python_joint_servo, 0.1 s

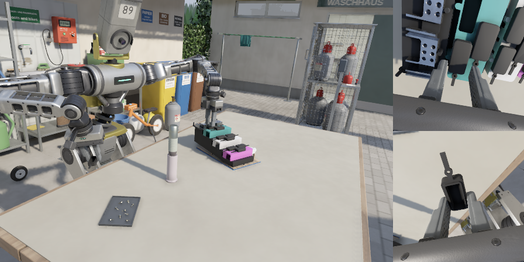R joints 100 99 -107 137 -77 78 87, 244 -286 117, -9 35 -93, -78 -60 -15, 25. L joints 115 61 -117 113 -81 81 114, 404 275 149, 0 0 -100, 91 -41 0, 32. Torso joints 349. Base. Camera 963 -850 526, -46 83 -32, 86 51 7
right.servo_j([1.743, 1.729, -1.864, 2.386, -1.344, 1.359, 1.511])
right.gripper.move(0.025)
left.servo_j([2.000, 1.062, -2.045, 1.966, -1.413, 1.406, 1.994])
left.gripper.move(0.032)
torso.move(0.349)
base.move(0.000, 0.000, 0.000)

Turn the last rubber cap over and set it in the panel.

right.servo_j([1.790, 1.659, -1.804, 2.356, -1.201, 1.352, 1.326])
right.gripper.move(0.000)
left.servo_j([2.010, 1.071, -2.007, 1.945, -1.343, 1.408, 1.981])
